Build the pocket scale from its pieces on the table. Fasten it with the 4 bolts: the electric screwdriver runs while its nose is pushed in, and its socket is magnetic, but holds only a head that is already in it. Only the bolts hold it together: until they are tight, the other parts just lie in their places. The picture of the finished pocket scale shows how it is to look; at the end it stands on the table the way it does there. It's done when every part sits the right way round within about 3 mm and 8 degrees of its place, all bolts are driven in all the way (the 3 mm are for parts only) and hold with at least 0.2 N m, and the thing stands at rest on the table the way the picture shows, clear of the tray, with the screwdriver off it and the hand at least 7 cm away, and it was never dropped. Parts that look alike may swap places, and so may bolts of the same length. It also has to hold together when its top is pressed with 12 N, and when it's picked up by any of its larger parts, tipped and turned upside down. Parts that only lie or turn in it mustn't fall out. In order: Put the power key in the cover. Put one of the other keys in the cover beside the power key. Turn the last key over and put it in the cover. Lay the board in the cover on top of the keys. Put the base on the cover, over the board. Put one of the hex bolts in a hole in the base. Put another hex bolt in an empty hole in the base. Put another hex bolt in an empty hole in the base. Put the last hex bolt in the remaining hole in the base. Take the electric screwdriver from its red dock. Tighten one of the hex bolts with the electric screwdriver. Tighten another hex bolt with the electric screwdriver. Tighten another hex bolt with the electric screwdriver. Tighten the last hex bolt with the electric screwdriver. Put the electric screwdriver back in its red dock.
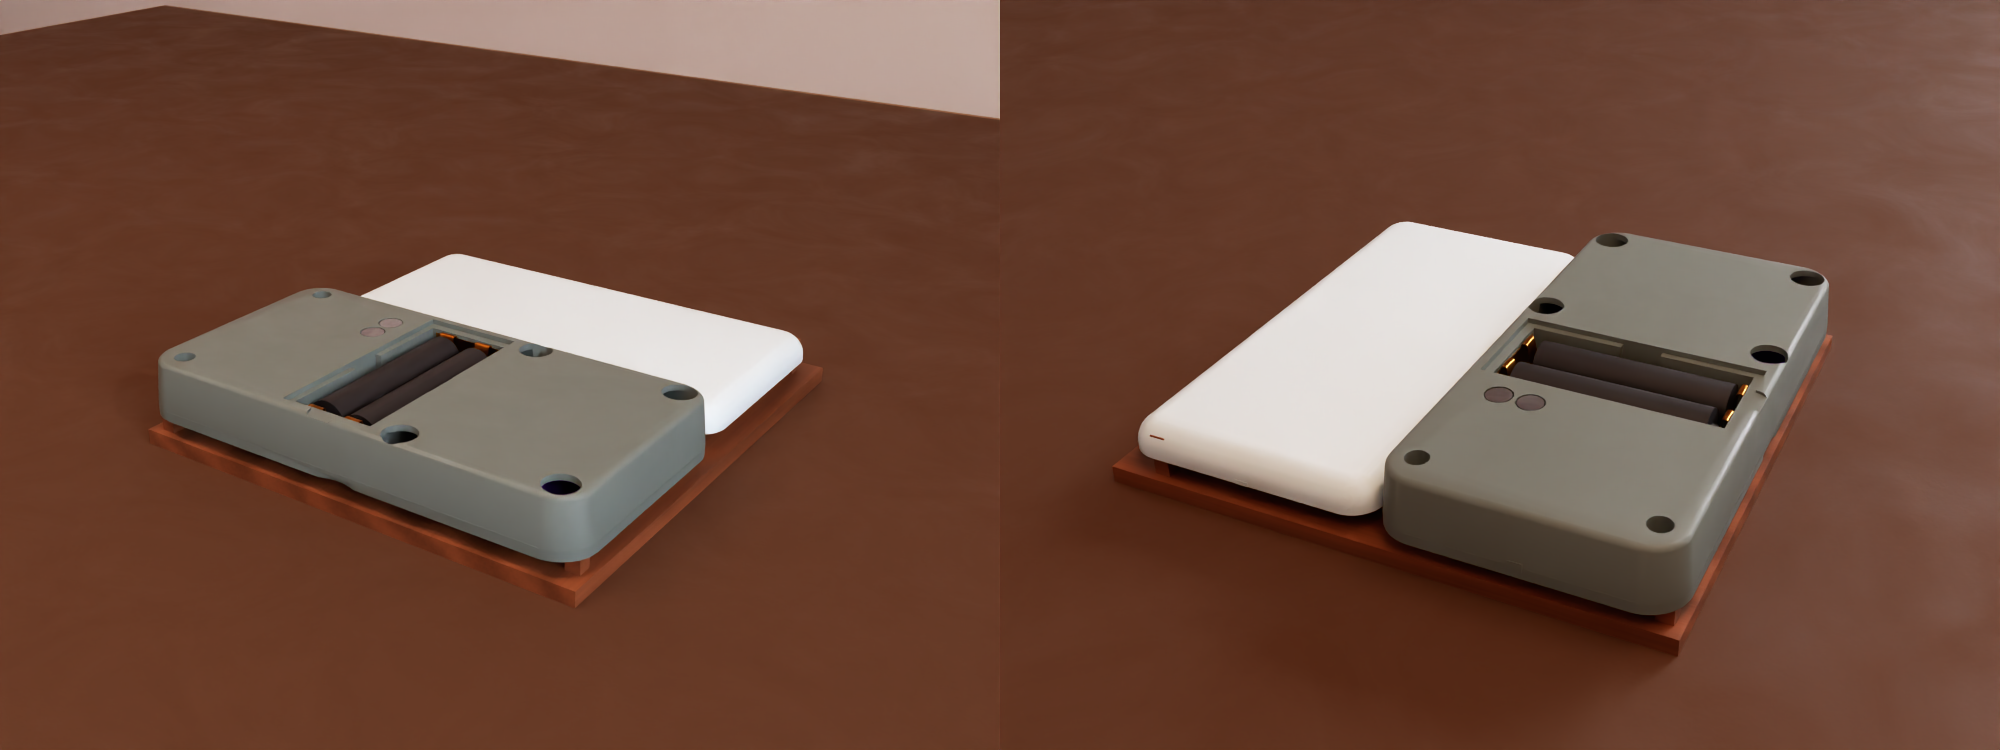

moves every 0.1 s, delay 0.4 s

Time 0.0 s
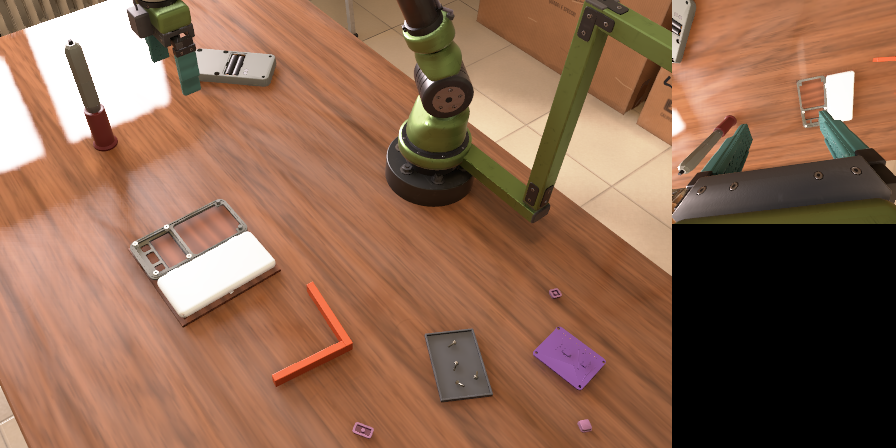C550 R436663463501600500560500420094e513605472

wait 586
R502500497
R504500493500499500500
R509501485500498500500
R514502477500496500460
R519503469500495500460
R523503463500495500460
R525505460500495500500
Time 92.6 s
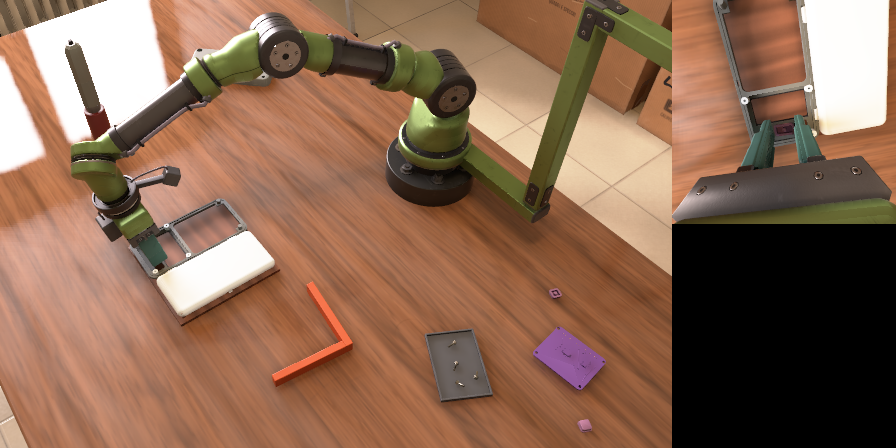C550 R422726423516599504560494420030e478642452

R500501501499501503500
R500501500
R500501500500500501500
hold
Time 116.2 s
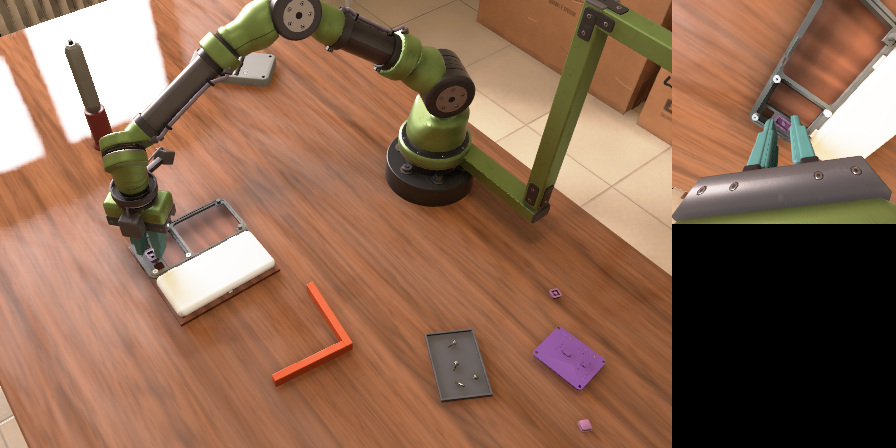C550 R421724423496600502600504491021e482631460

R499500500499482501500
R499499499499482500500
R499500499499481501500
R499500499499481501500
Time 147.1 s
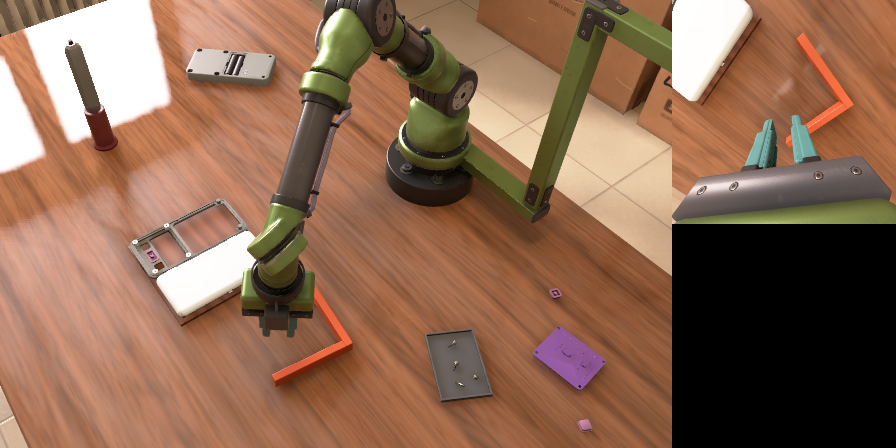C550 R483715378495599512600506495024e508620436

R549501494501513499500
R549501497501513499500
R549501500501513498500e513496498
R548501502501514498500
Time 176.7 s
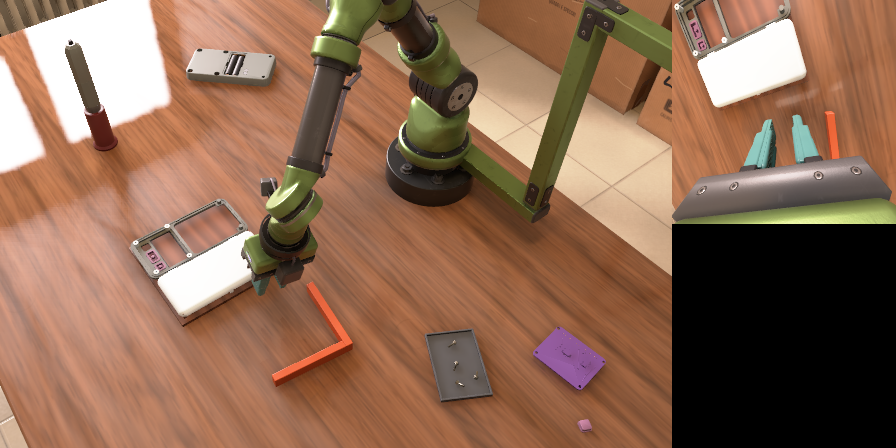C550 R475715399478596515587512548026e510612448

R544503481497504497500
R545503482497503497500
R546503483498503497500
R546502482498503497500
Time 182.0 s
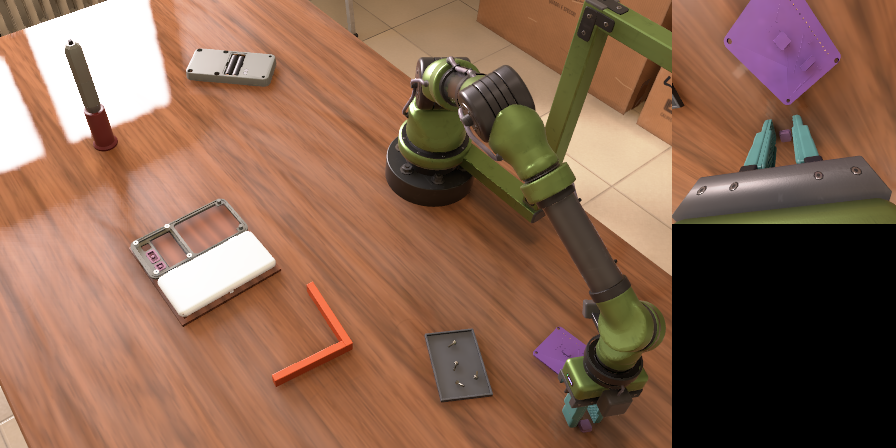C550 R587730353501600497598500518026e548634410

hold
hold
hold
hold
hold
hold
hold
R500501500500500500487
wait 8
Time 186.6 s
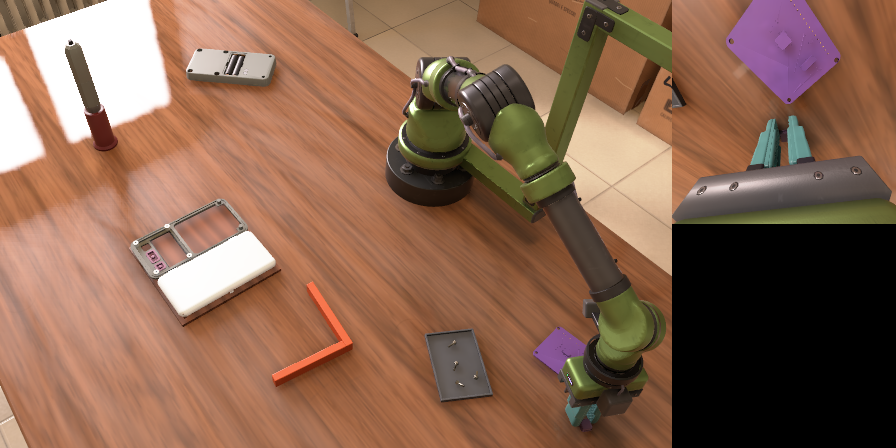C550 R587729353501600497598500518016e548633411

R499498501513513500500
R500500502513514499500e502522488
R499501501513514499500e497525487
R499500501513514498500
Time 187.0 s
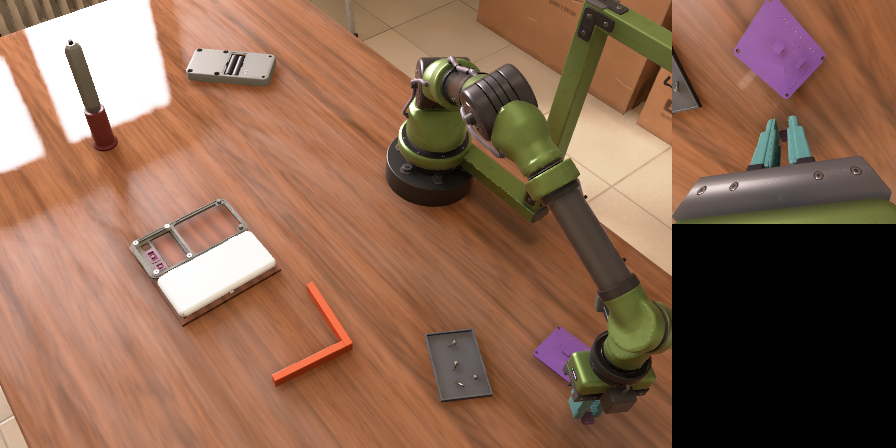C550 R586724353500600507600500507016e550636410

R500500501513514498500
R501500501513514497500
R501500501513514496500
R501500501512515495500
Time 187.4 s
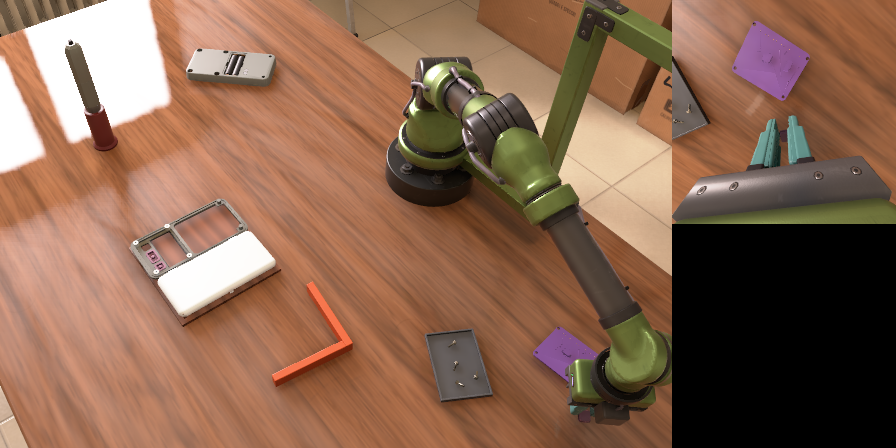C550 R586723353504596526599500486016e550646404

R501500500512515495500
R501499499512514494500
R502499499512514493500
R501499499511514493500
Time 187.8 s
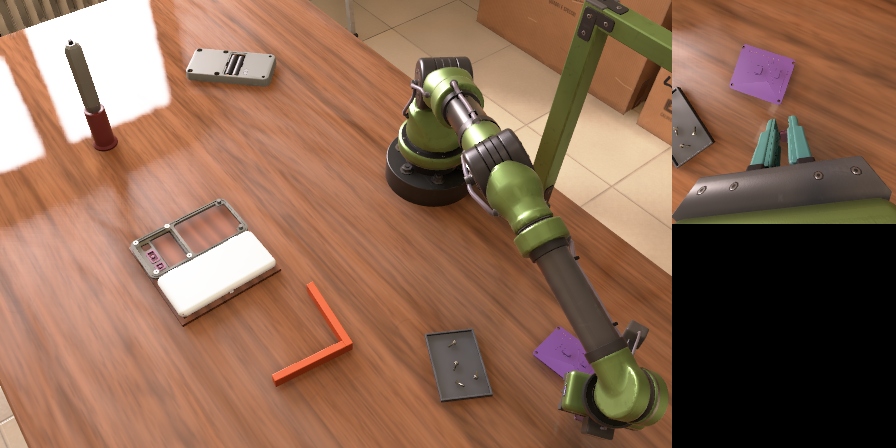C550 R586723354514590540595500468016e551654402

R501499499511514493500
R502499498510514492500
R502499498510514491500
R502498498509514490500
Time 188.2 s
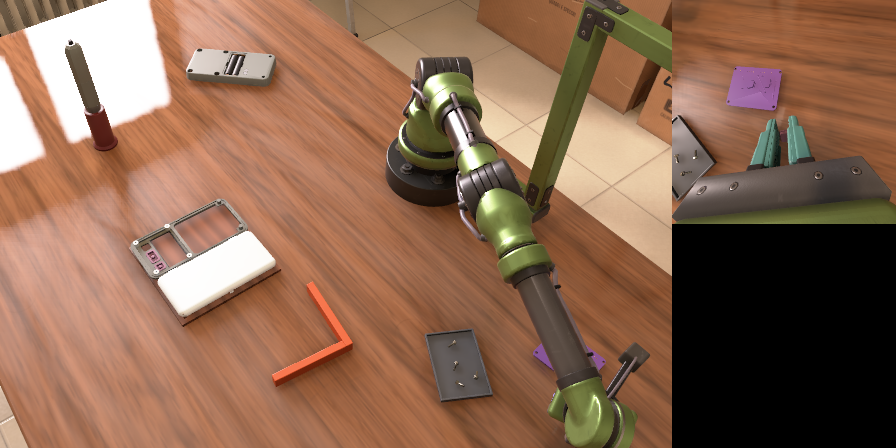C550 R587723354534579552584499446016e549666399

R502498497509515490500
R502498497508515490500
R502498497508514489500
R501497496507514489500
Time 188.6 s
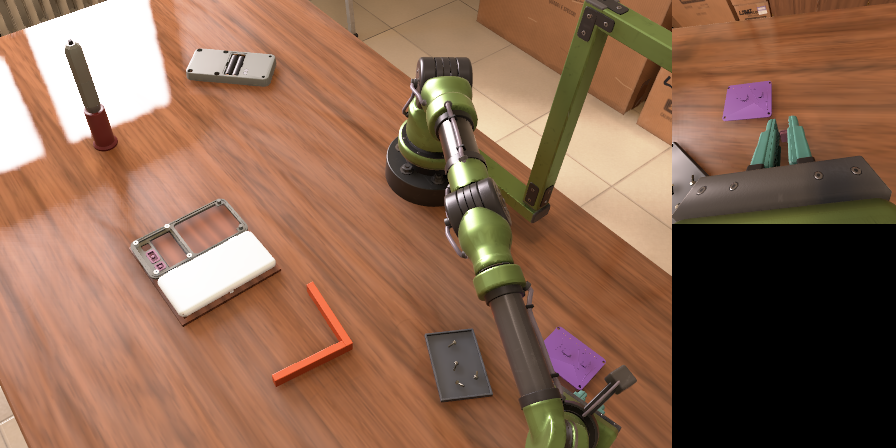C550 R588722353554565554571500429016e544671398

R501498495507514489500
R501499495506514489500
R501500496505514489500
R500501496503512490500
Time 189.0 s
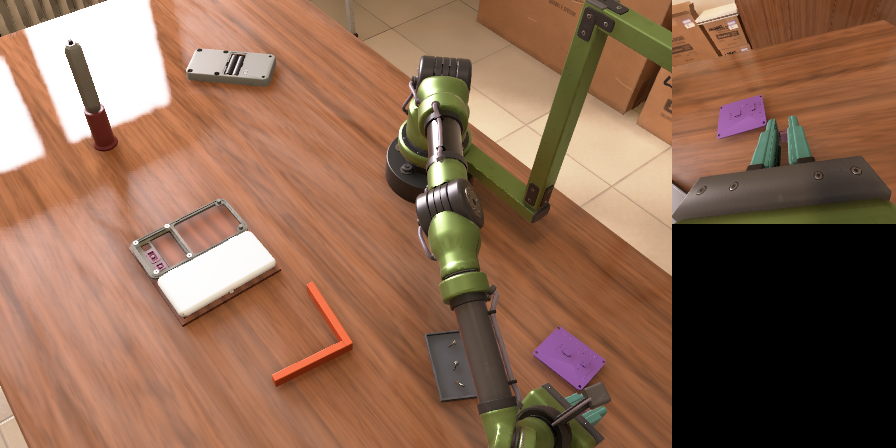C550 R589721352571551548556499417016e536671398

R500503497502509492500
R500506498502505495500
R500507499501503498500
R500507499
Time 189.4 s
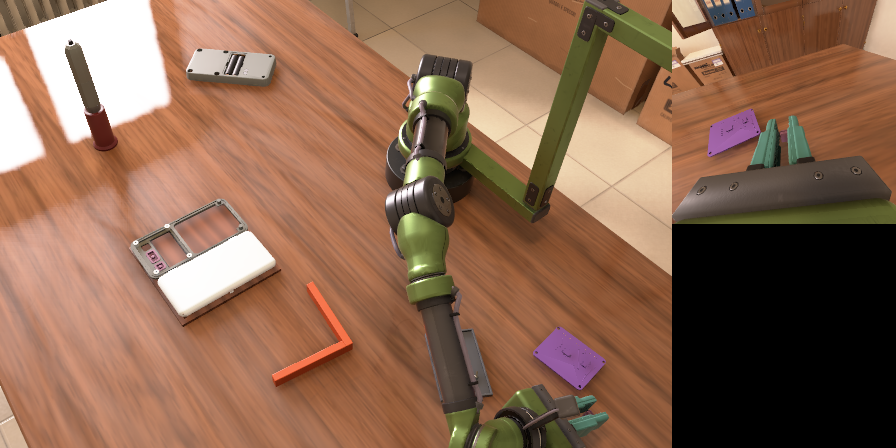C550 R589721350588532534536500407016e524671401

R499505500
hold
R500501500
R500501500
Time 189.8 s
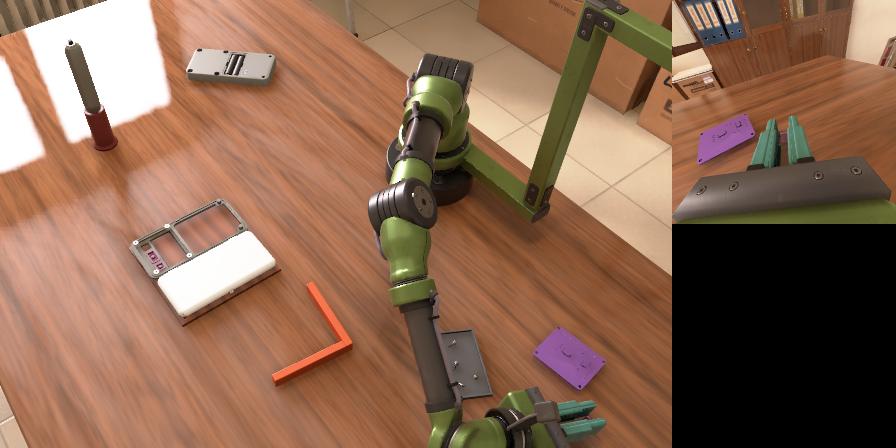C550 R589723349593526528529500404016e521673401

hold
hold
hold
hold
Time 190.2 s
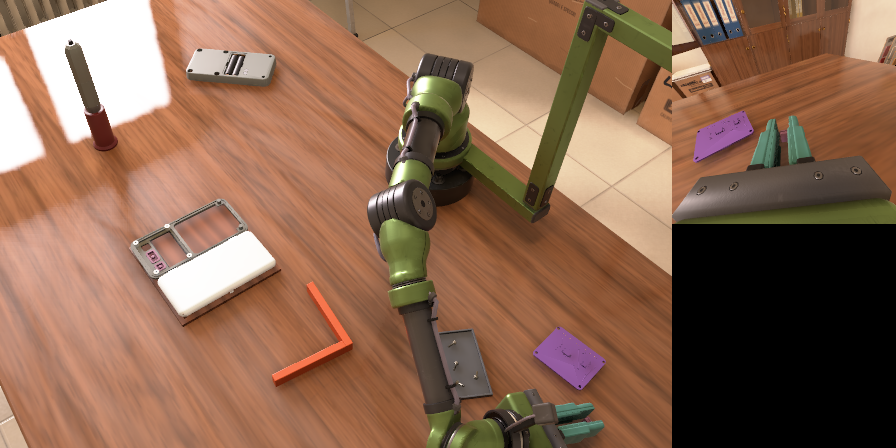C550 R589725349592526528529500404016e522674401

R500500500500500499522
hold
R500500500500500500500
hold
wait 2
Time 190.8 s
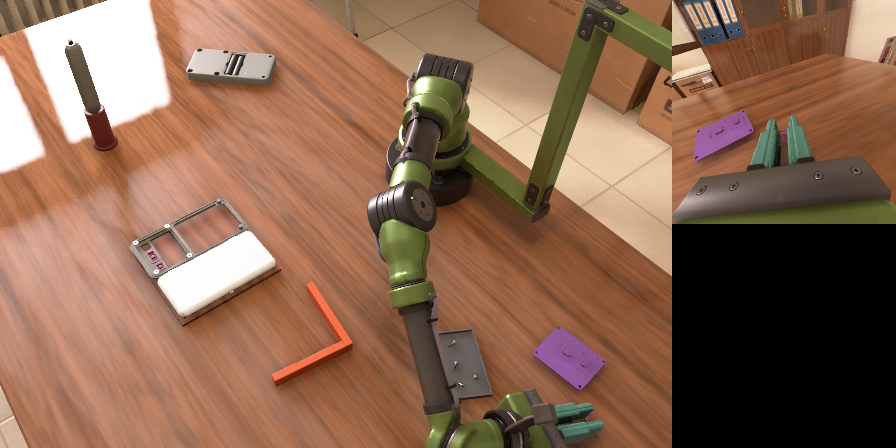C550 R589725349593525528529500404016e522674401

hold
hold
hold
hold
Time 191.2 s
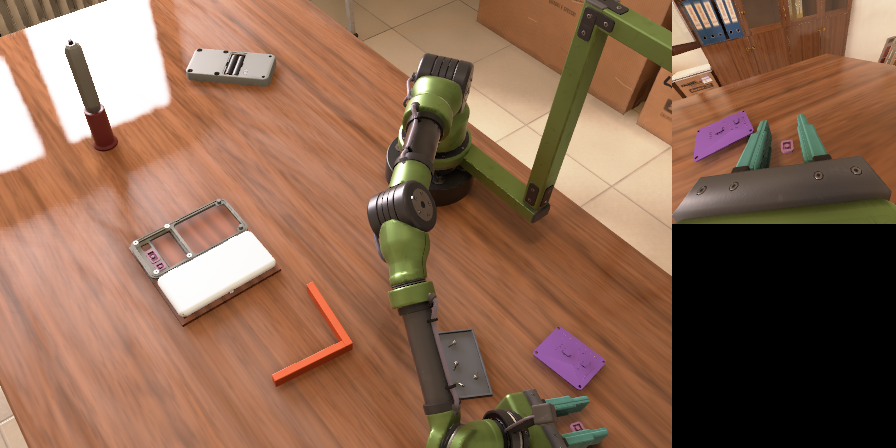C550 R589725349593526528529500404038e522674401

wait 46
R500499500
R500496500
R500492500500500501500
R500489500499500504500
R499489500498500508500
R499491500496500511500
R499495500496500514486
R500499500495500517500
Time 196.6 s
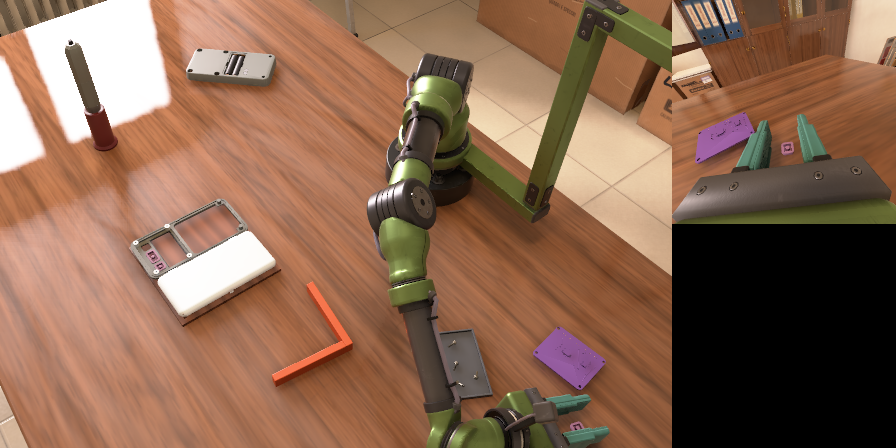C550 R589722349592527528529500404038e521670401

R500501500495500518500
R500502500495500518500
R499502500495500519500
R499502500494500519500
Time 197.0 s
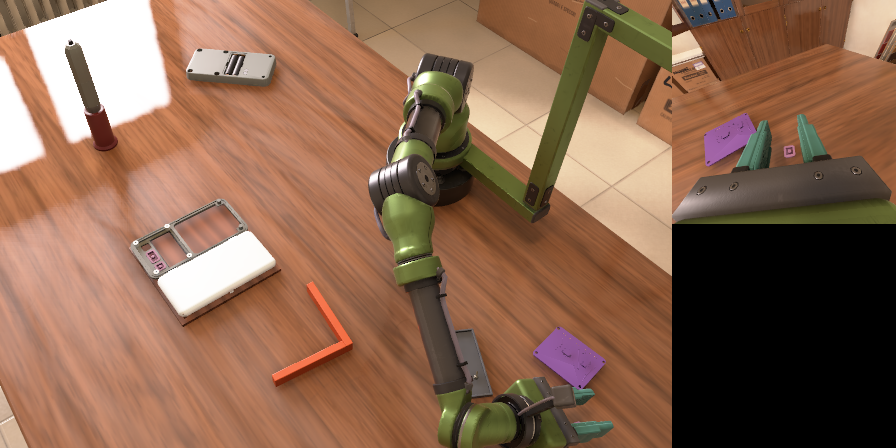C550 R589719349587541526529500404038e522662403

R499501499494500518500
R498501499495500518500
R498500499495500519500
R498500499495500519500
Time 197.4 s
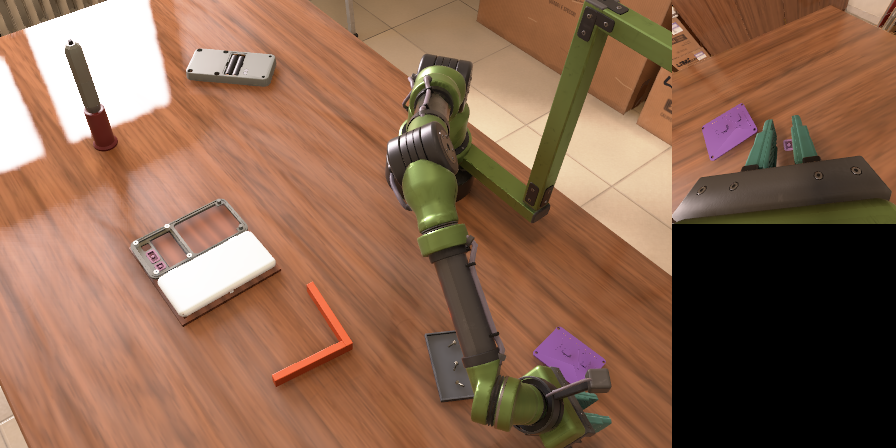C550 R589720349573565522529500404024e528649405

R498501499495500518500
R497502500495500517500
R497502500495500516500
R498502500496500513500e513495504
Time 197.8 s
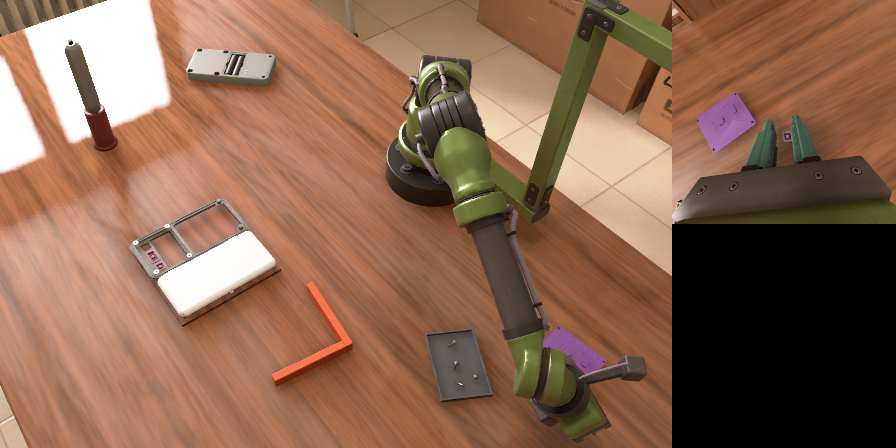C550 R588720349549586515529500404024e539638408

R498503500498500510500
R499504500499500506500
R500503500e499502499
R500502500
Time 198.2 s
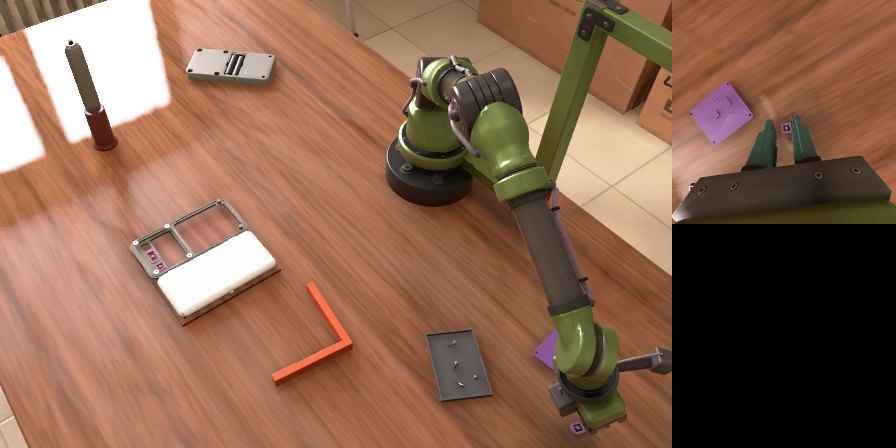C550 R587721349527596508529500404024e547634411

hold
hold
hold
hold
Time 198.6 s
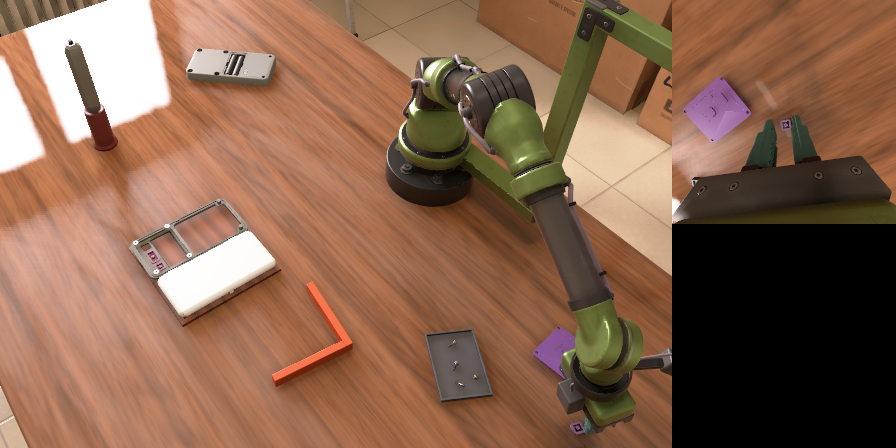C550 R586722349520598506529500404024e548634410

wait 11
R500501500
R500503500
R500507500
R500511500
R500512501
R500511501
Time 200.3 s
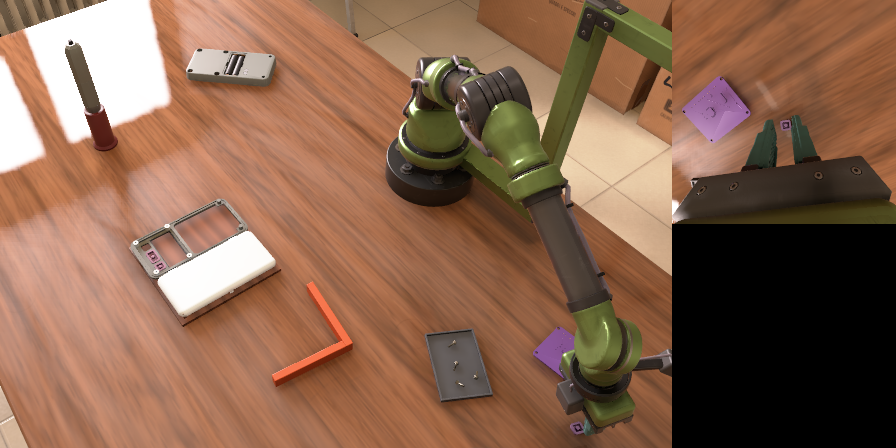C550 R586723348520598506529500404024e548634410

R500508500
R500505500
R500503499
hold
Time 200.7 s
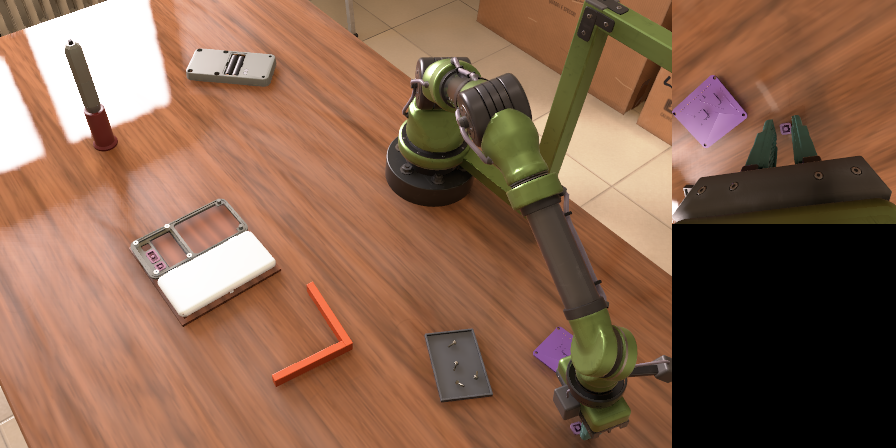C550 R586727349520598506529500404024e548636409

hold
hold
hold
hold
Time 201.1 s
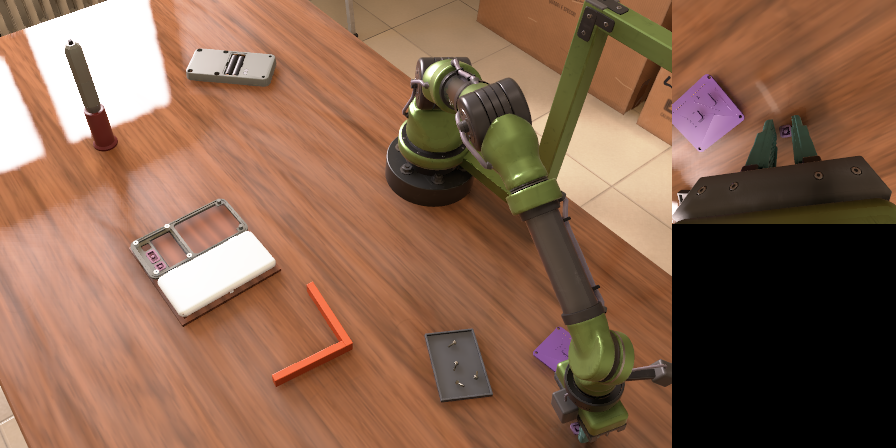C550 R586729348520598506529500404024e548637409

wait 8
R500500500500500500489
hold
hold
hold
hold
hold
R500500500500500500496
hold
hold
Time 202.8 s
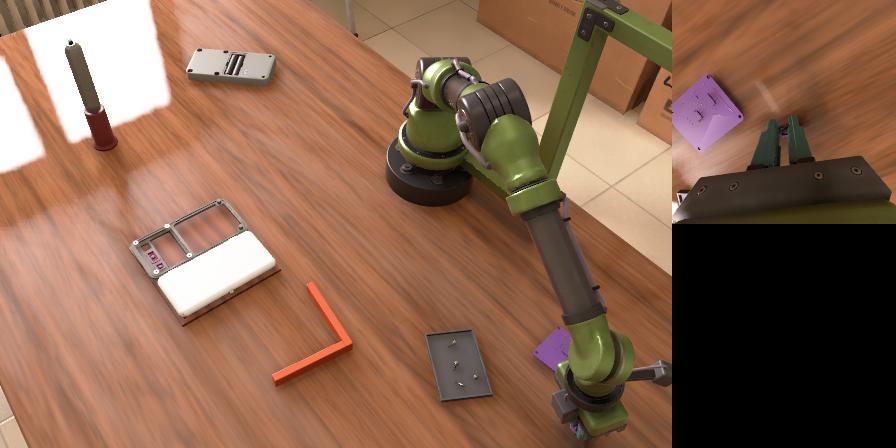C550 R586729348520598506529500404016e548637409

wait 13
R500496500
R499491500
R496484501
R492479503499502500500
R485478507499504499500
R477480510500505499500
R468487514500506499500
R462495518499508499500
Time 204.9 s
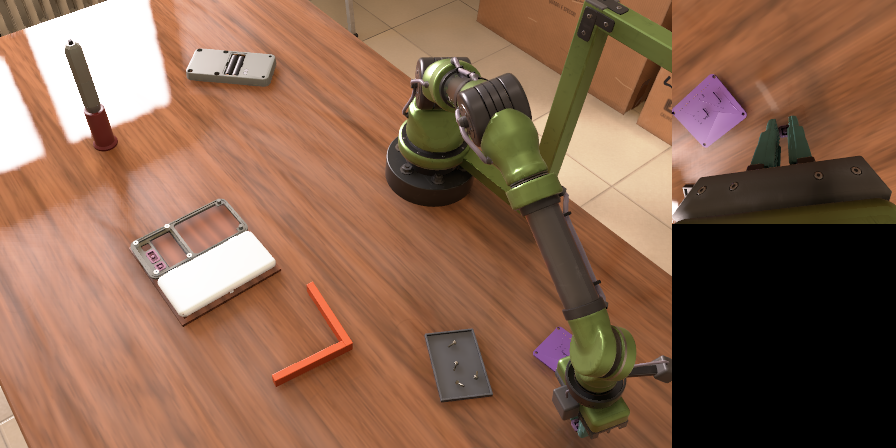C550 R585724349520598506528500404016e547633411

R459499521499509499500
R458500523500509499500
R458500522500509499500
R458499521499509499500
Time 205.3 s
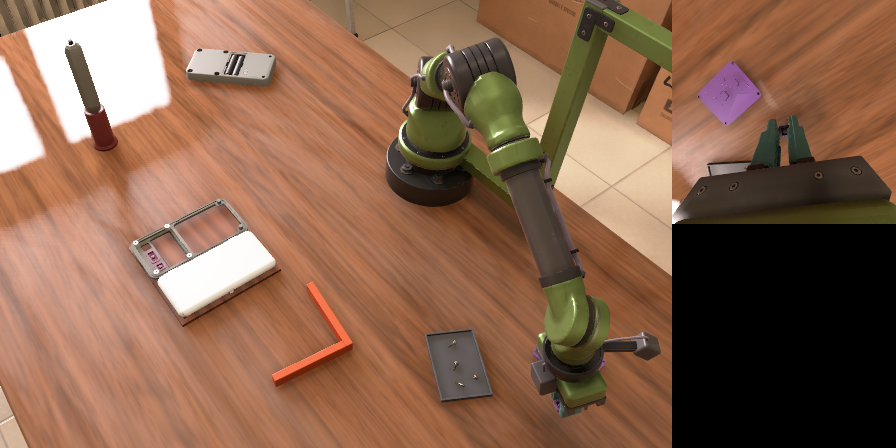C550 R574717354522597503520498402016e539624419

R458498521499509499500
R457497521499509499500
R456498521499509499500e482490522
R456499520499509499500
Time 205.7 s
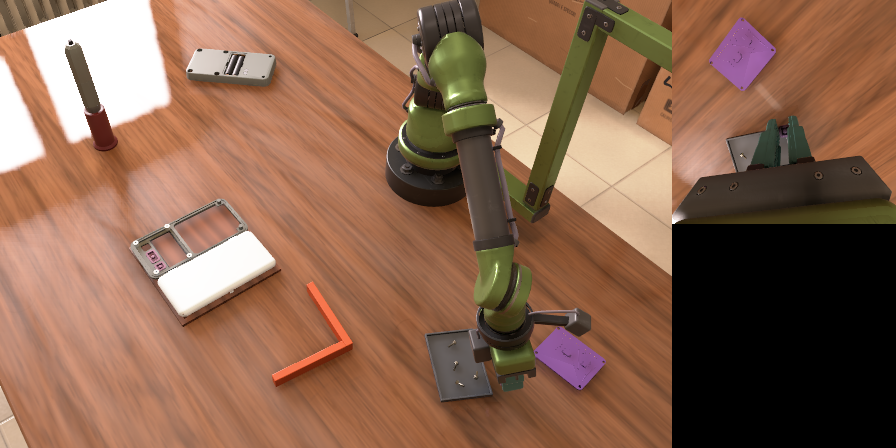C550 R556717363524597498507497400016e531616428

R456500519499509499500
R456501519499509500500
R457500520499509500500
R458499521499509499500
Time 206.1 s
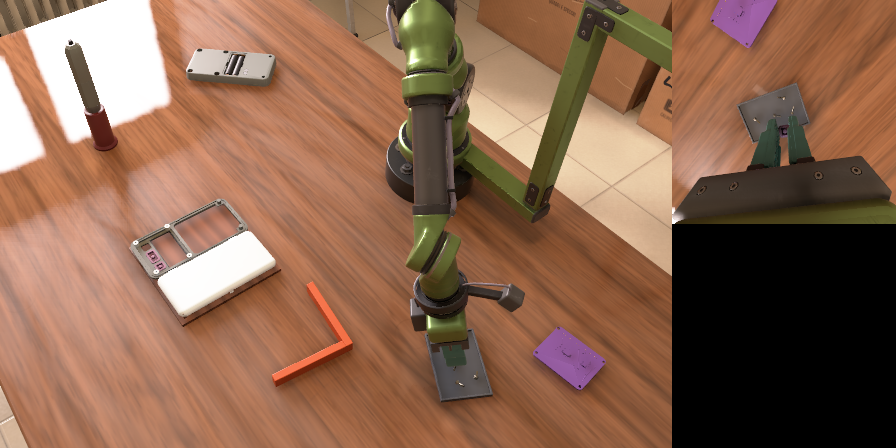C550 R537716372525596493493494400016e523611438

R456498521499509499500
R455499522499509500500
R456500522499509500500
R456501522498509500500
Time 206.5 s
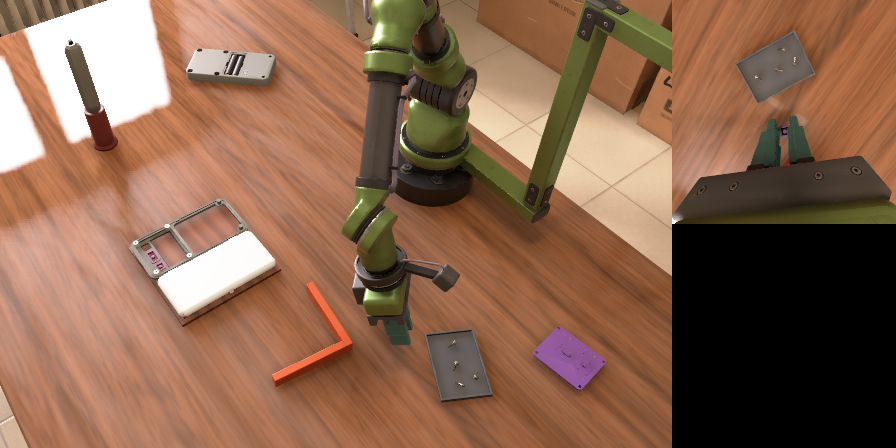C550 R519716380525596487479492402016e518609445

R456501521498509500500
R456501521499509500500
R455501520499510500500
R455500518498510500500
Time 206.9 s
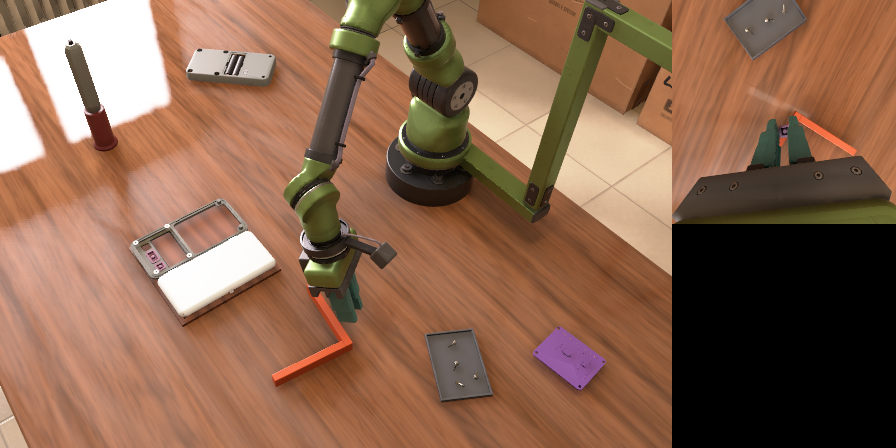C550 R500716389524596482466491406016e514609451

R457500519498509500500
R458500521499509500500
R457500521499509500500
R456500520498509500500e481509512
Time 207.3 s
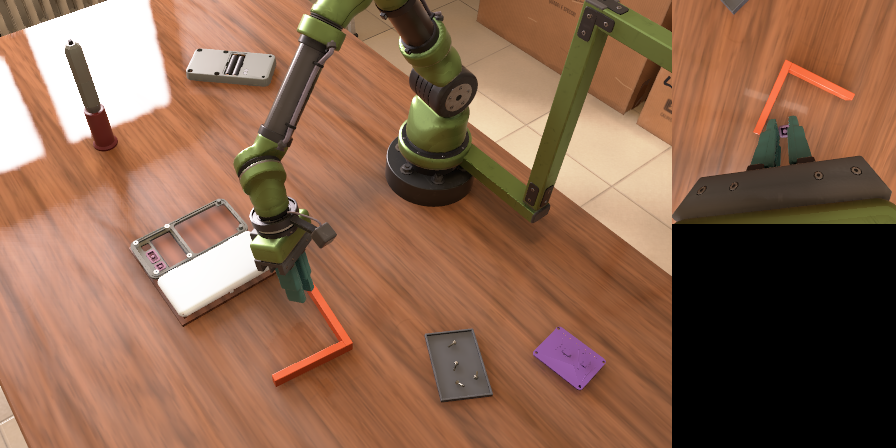C550 R481716398521595477453489412016e507611455

R456500521498509500500
R456499521498509500500
R457499521499509501500
R458499522499509501500
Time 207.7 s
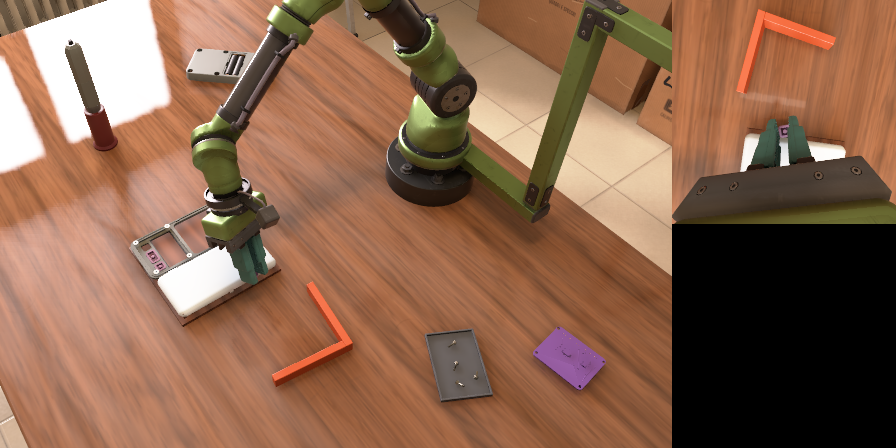C550 R465716405518594472444487418016e502613458

R457500521498509501500
R455502521498509500500
R459503519499508500500
R465503516499507501500
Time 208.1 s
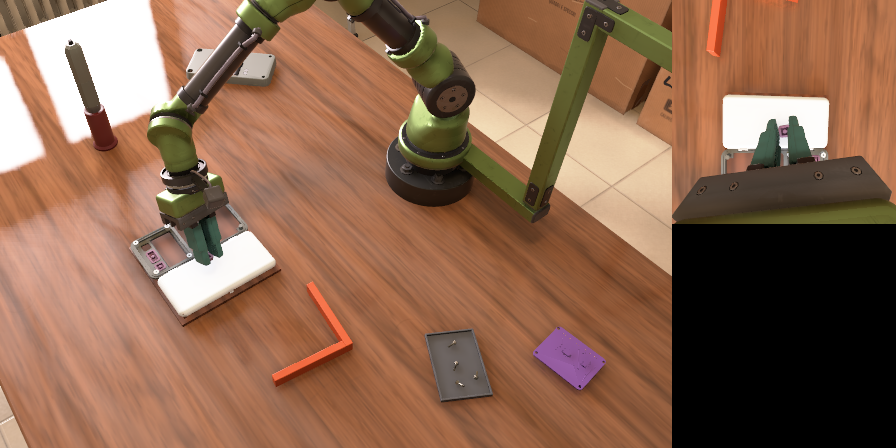C550 R444716415514594468432485428016e493619463

R474505512499506501500
R482506508499504501500
R489506505
R495505502500501500500
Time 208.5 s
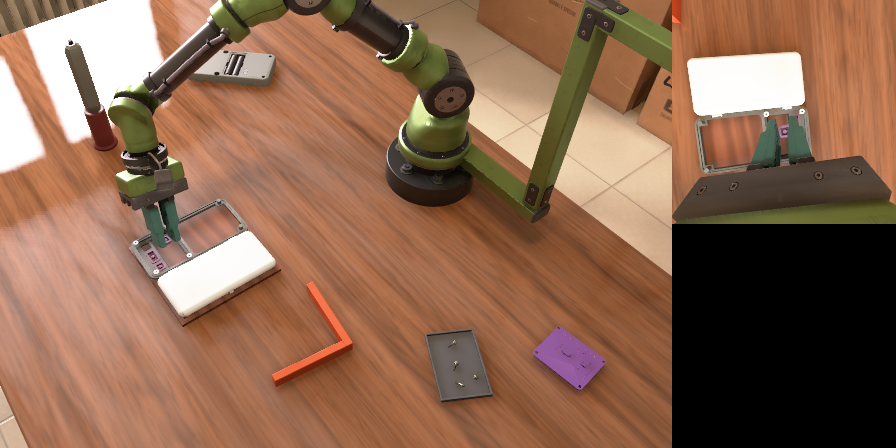C550 R426716424510593464424484437016e485627465

hold
hold
hold
hold
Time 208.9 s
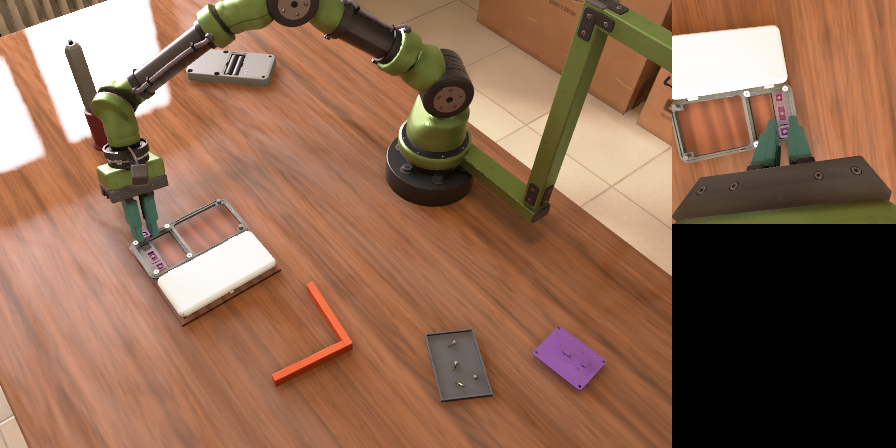C550 R419718427507592463421482441016e482630466

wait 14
R499503500
R498506500
R498509500
R499511500
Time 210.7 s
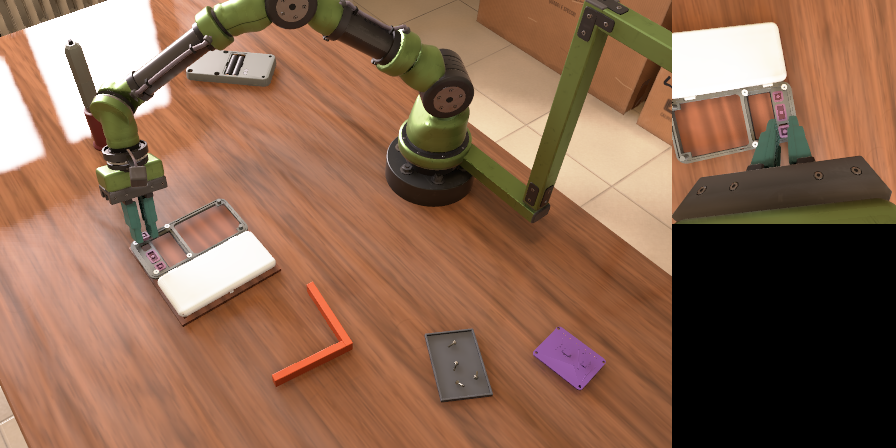C550 R419719427507592463421483442016e482630466

R499510499
R500508499
R500505500
R500503501
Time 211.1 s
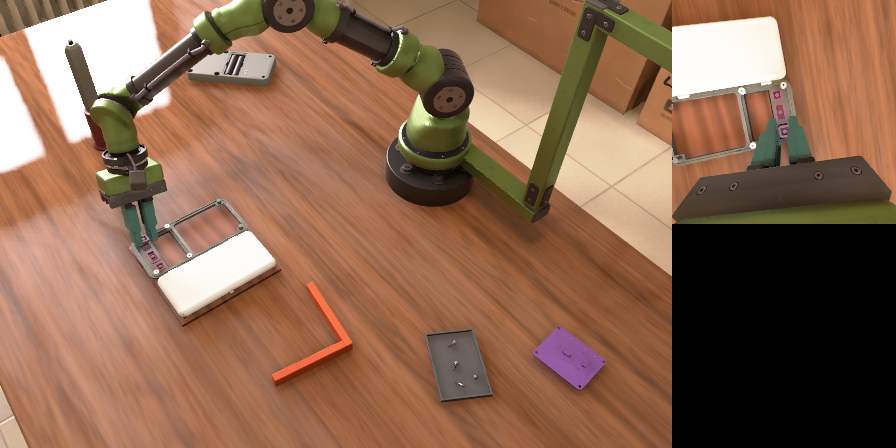C550 R418723427507593463421483442016e480632466

R500502501
hold
R500500501
R500500501
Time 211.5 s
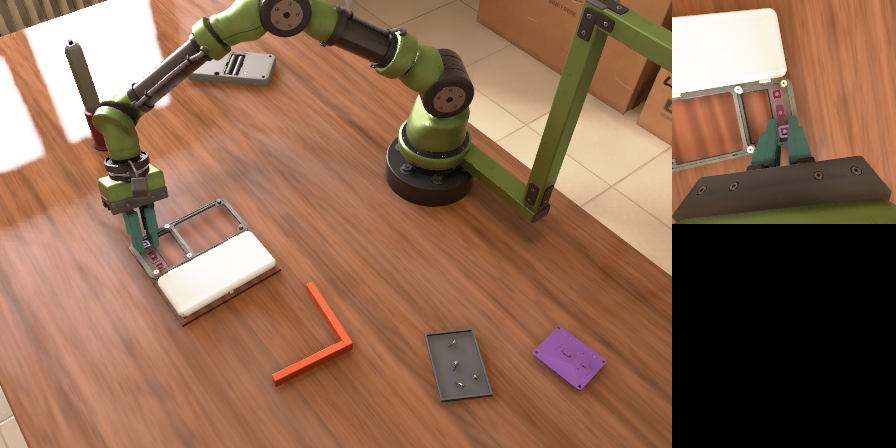C550 R418725427507592463421483442016e479634466

R500500502
hold
R500501502
hold
hold
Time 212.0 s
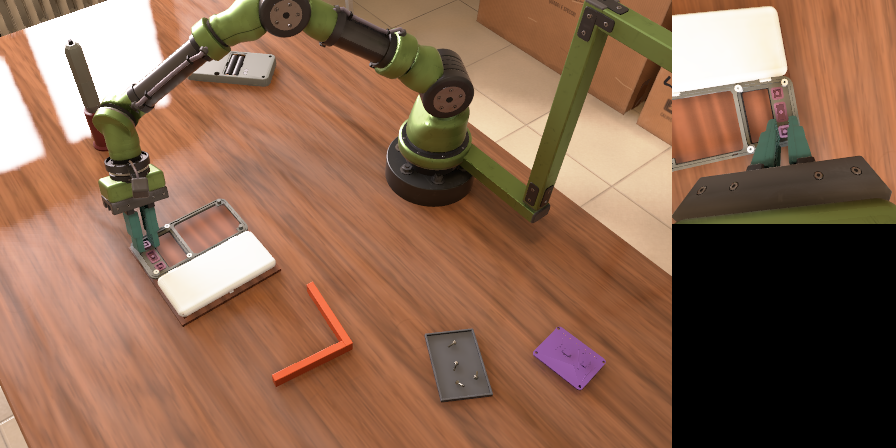C550 R418725427507592462421483442016e479634466

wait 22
R500500501
hold
R500500501
hold
hold
hold
hold
hold
hold
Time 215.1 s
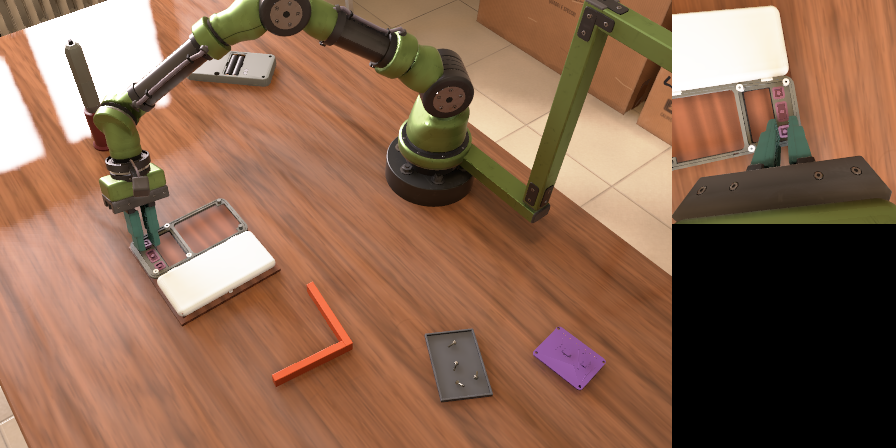C550 R418725427507592463421483442016e479633466

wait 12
R500500500500500500515
R500500500500500500503
hold
hold
hold
hold
hold
hold
hold
